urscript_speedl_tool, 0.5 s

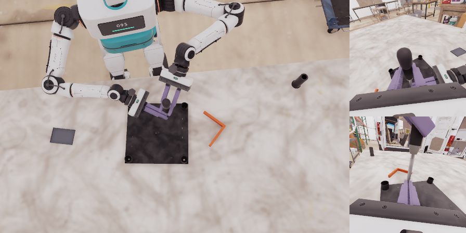R -50 1274 350, 88 30 -36, -38 0 -93, 3. L -45 1122 332, -32 57 -76, -92 0 38, 29. Base. Camera 1375, -1 96 26, 100 1 0

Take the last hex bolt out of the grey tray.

speedl(in_tool([0.000, -0.001, 0.000, -0.01, 0.01, 0.01]), a=5) # right
rq_move(212) # right
speedl(in_tool([0.000, 0.000, 0.000, 0.00, 0.00, 0.00]), a=5) # left
rq_move(255) # left
set_base([0.000, 0.000, 0.000])
